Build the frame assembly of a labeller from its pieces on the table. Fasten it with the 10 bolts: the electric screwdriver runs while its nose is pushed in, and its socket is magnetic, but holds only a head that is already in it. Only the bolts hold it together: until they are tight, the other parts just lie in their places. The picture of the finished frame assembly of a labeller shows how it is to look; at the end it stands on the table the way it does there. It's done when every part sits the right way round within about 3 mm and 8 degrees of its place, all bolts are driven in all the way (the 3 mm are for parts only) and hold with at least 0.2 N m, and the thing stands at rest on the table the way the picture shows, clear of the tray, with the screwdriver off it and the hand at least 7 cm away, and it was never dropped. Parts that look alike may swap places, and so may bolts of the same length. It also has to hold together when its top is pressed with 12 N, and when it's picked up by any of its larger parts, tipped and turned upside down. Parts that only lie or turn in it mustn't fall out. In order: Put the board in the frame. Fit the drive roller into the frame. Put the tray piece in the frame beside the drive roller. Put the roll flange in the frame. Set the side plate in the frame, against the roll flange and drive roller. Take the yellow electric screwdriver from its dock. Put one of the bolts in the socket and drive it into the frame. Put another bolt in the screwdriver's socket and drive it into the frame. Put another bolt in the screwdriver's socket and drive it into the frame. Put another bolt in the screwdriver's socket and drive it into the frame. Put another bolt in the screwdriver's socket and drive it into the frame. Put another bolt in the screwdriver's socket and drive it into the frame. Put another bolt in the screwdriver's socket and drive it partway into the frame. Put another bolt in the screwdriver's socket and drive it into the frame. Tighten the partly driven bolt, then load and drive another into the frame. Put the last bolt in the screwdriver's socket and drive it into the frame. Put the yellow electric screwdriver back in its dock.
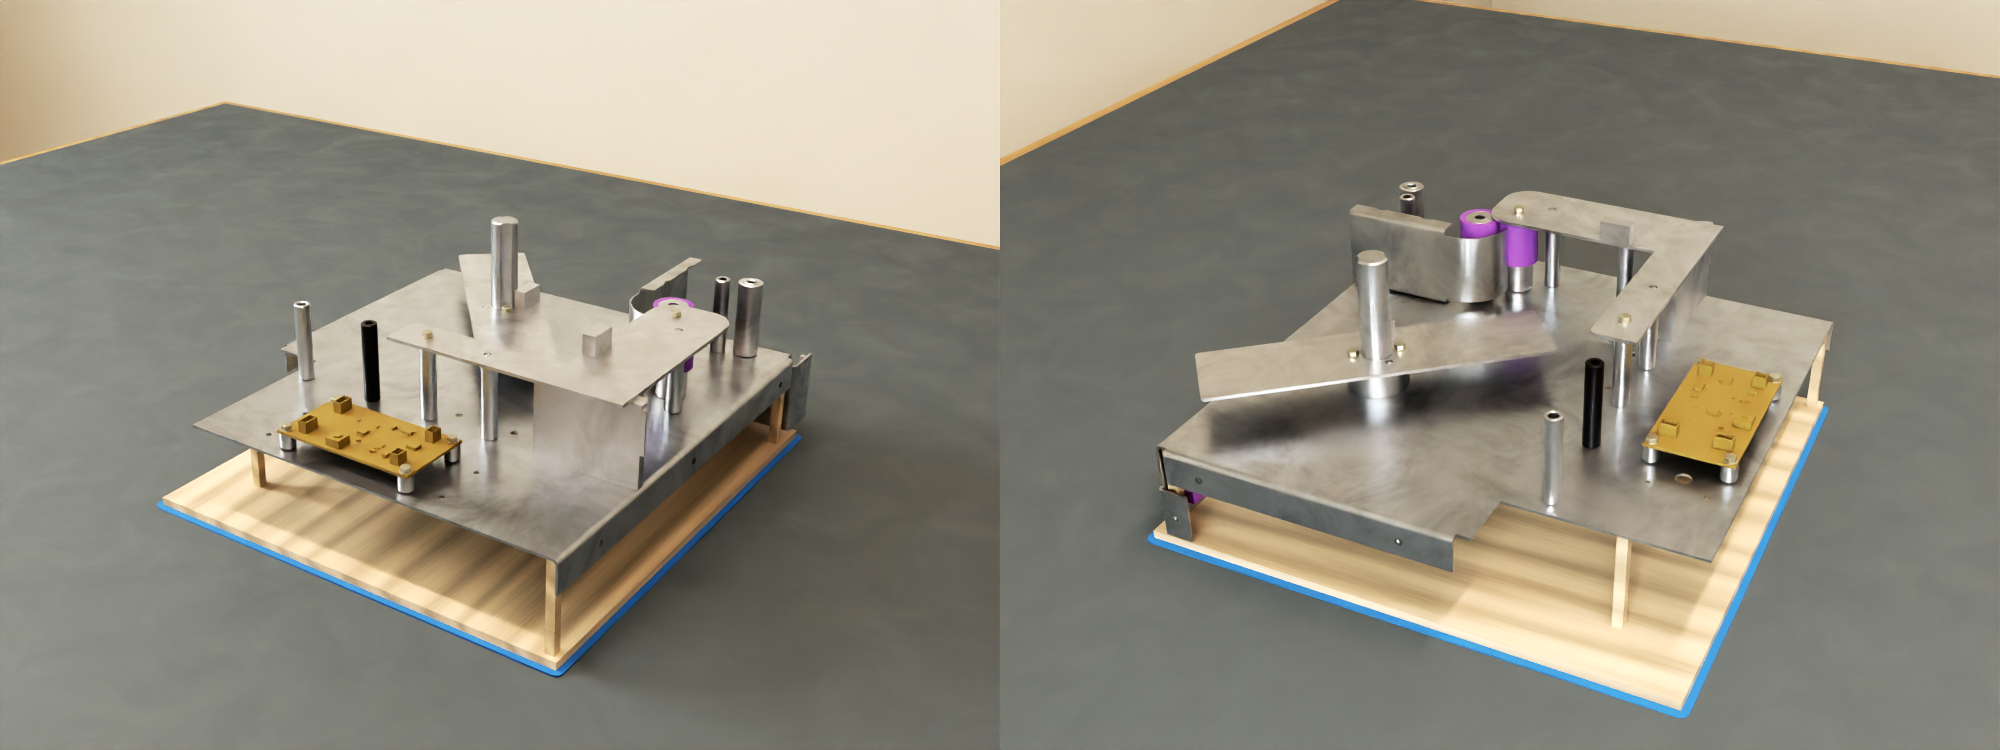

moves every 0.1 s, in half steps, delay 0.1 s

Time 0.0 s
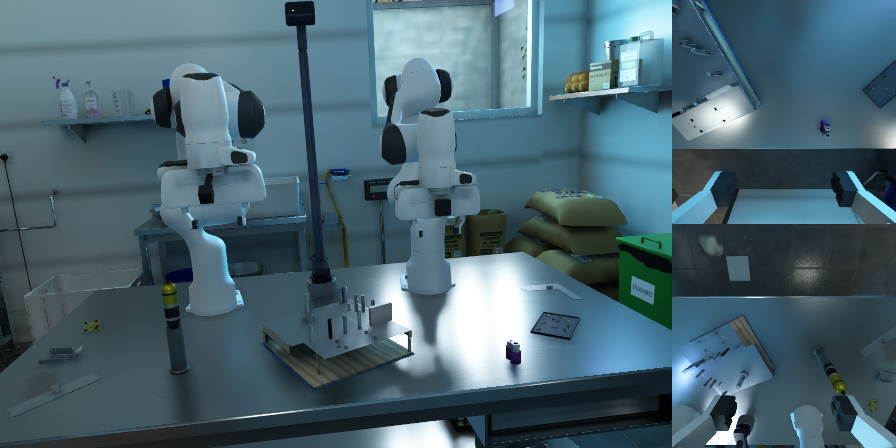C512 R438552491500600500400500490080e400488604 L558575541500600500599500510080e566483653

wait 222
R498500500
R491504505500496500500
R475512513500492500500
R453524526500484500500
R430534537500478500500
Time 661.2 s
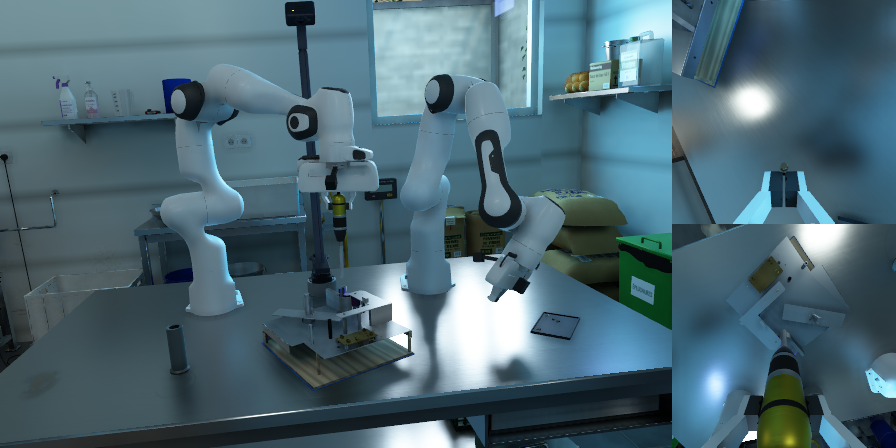C512 R502557555498600498401498515035e407484624 L593624555443582498551537577002e592490625

R605470505500476496500 L386466506525474543500
R597476506500478496500 L384468504527476543500
R583488504500480498500 L383468502529478543500
R559498501500486498500 L383468500531480543500
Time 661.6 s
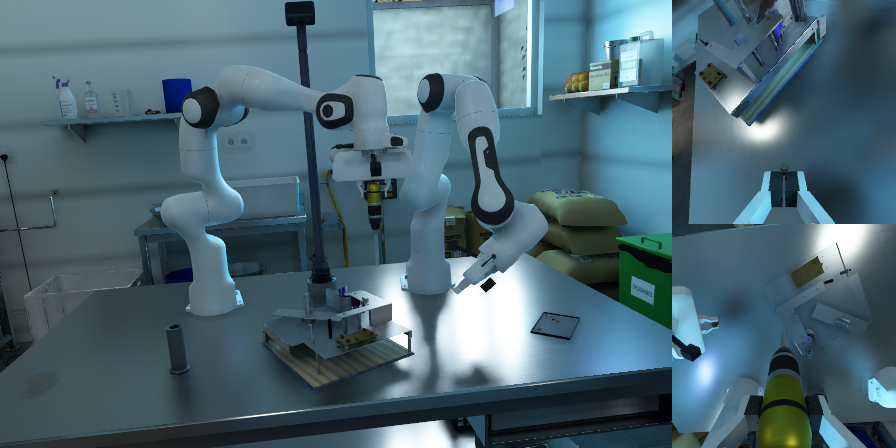C512 R524552556500600498400500497035e417489611 L569617556422563498524532592002e588489624

R532504500500494498500 L385464500531482543500
R512502499500498498500 L389464501533484540500e514510482
L398468502531488539500
L422476504524492531500
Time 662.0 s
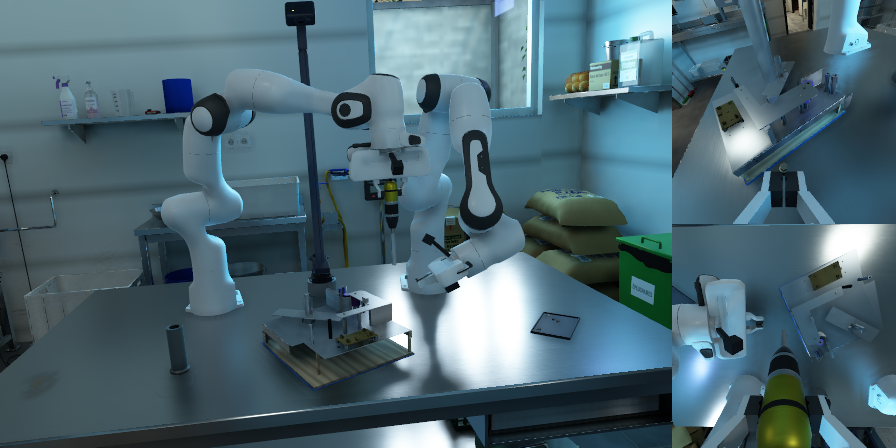C512 R532552557501600498400501490034e422493606 L545610556408538498503513599002e588490622

R500498500 L450484504515496520500
L478490501507498511500
L492496501
hold
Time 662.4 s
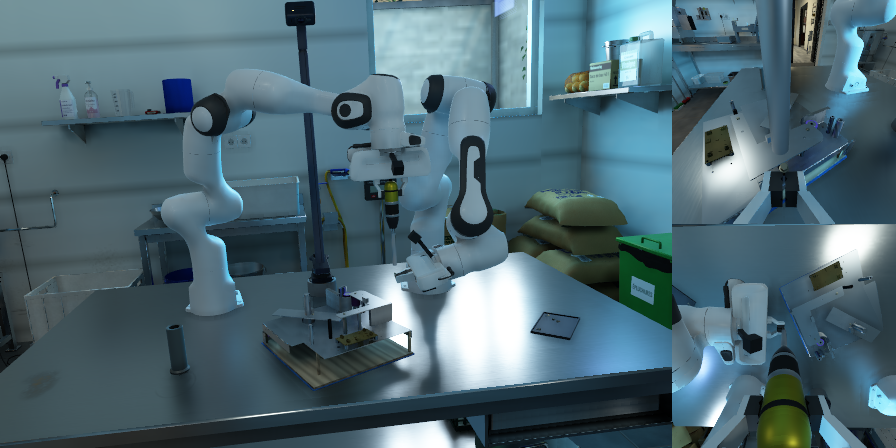C512 R532552557501600498400501490034e422493606 L533606557403524498498501600002e590491619

hold
hold
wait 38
R500502500
R500506500
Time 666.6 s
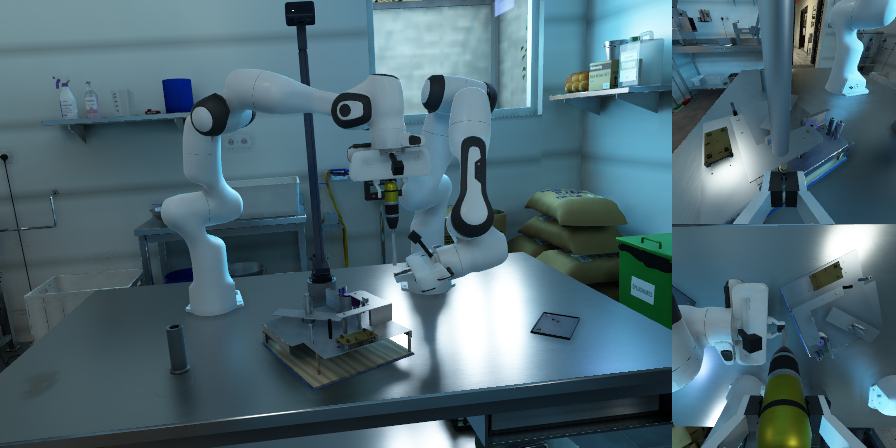C512 R532552557501600498400501490034e422493606 L533606557403523498498501600002e591492619

R500516500
R498520500
R498522502
R498516500 L500500498500500504500
